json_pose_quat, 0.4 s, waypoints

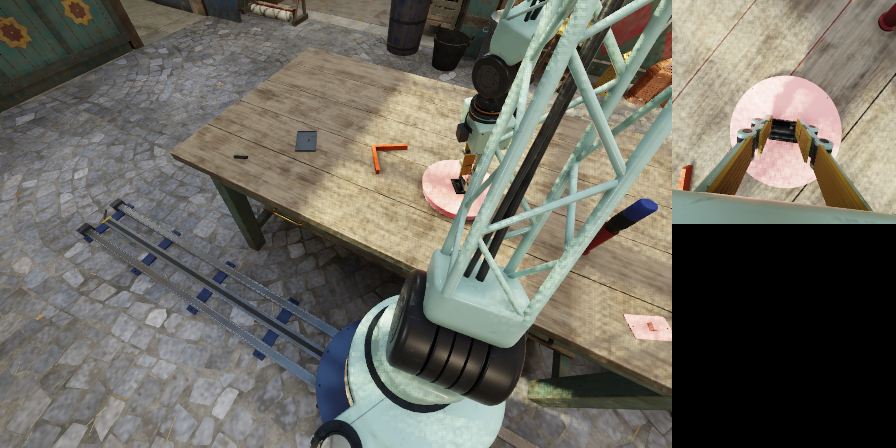R 321 -465 77, -4 -23 -97, -87 48 -8, 48. Base. Camera 41 174 663, 48 -29 -83, -51 -86 0
{"arm": {"position": [0.321, -0.465, 0.077], "rotation": [0.078, 0.502, -0.857, 0.090], "gripper": 0.048}, "base": [0.000, 0.000, 0.000]}

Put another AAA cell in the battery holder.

{"arm": {"position": [0.323, -0.465, 0.074], "rotation": [0.079, 0.502, -0.857, 0.090], "gripper": 0.043}}
